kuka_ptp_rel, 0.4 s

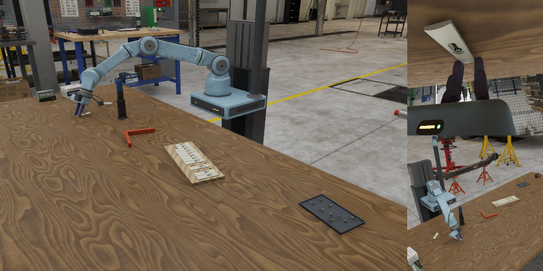R joints 22 69 11 53 1 39 -52, 811 -182 20, 49 12 -86, -23 97 0, 19. Torso joints 455. Base. Camera 1266 1353 551, -58 -71 -40, -78 63 0

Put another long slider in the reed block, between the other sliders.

PTP_REL {A1 -0.35, A2 -4.19, A3 -0.89, A4 -0.44, A5 -1.43, A6 5.17, A7 0.17}
GRIP(13.0)
